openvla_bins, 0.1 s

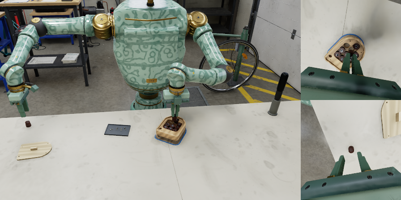R -595 56 1166, -1 85 53, 11 52 -84, 38. L 114 63 1148, 0 85 53, 99 -6 9, 7. Camera 756, 0 -85 -53

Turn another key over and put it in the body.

128 133 131 128 128 128 89 128 132 130 128 128 128 13
